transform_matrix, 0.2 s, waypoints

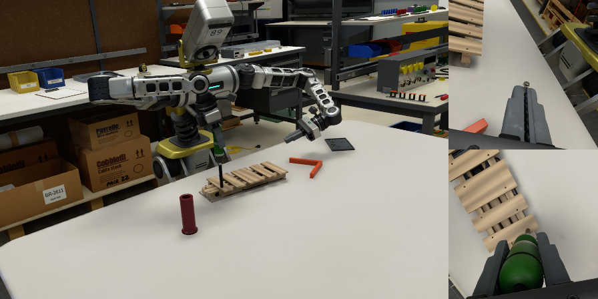R 379 -183 961, 11 24 -97, 91 -42 0, 31. L 303 217 849, -45 -81 -37, -89 42 17, 2. Base. Camera 1396 -961 1398, -74 58 -34, 63 77 -7
right matrix: 0.404 0.908 0.106 0.379 0.877 -0.418 0.235 -0.183 0.258 -0.002 -0.966 0.961; gripper: 0.031
left matrix: -0.022 -0.891 -0.454 0.303 -0.407 0.423 -0.809 0.217 0.913 0.167 -0.372 0.849; gripper: 0.002
base: 0.000 0.000 0.000

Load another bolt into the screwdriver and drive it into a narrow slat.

right matrix: 0.403 0.908 0.112 0.379 0.879 -0.418 0.231 -0.184 0.256 0.005 -0.967 0.955; gripper: 0.021
left matrix: -0.065 -0.847 -0.528 0.296 -0.292 0.522 -0.801 0.192 0.954 0.102 -0.281 0.854; gripper: 0.000
